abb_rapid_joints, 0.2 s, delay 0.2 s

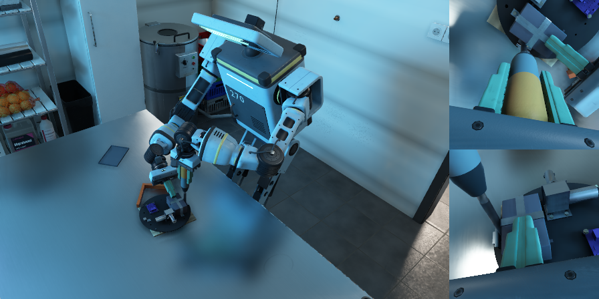R joints 60 3 -42 61 88 -51 108, 566 98 67, 14 91 -38, 99 -15 1, 0. L joints 91 28 -69 91 71 -100 -108, 533 139 170, 3 -1 -100, 25 -97 2, 34. Torso joints 447. Base. Camera 1127 1029 1113, -53 -60 -60, -77 64 5
T_ROB_R: MoveAbsJ [60.2,3.5,-42.4,60.9,87.9,-51.1,108.2], vmax, fine, tool0;
T_ROB_R: g_MoveTo 0.0;
T_ROB_L: MoveAbsJ [91.3,28.0,-68.6,91.0,71.0,-99.7,-107.5], vmax, fine, tool0;
T_ROB_L: g_MoveTo 33.8;
Set_torso [447.3];
Set_base [0.0,0.0,0.0];

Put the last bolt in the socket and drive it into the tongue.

T_ROB_R: MoveAbsJ [60.1,3.4,-43.4,59.3,86.6,-51.2,108.6], vmax, fine, tool0;
T_ROB_L: MoveAbsJ [91.9,27.9,-68.3,91.6,71.1,-100.3,-106.9], vmax, fine, tool0;
T_ROB_L: g_MoveTo 0.0;
Set_base [0.0,0.1,0.0];
